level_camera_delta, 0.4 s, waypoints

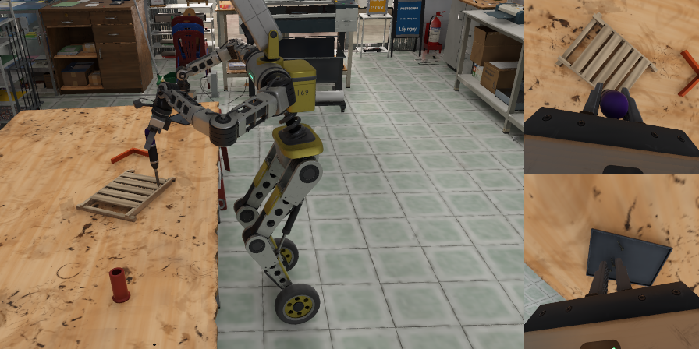R -400 868 2287, 0 100 0, -98 0 19, 14. L -419 704 1570, -44 90 -6, -9 2 100, 32. Base. Camera 1664, -1 47 88, 100 2 0

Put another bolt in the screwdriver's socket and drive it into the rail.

R500500500 L500506500500500500469
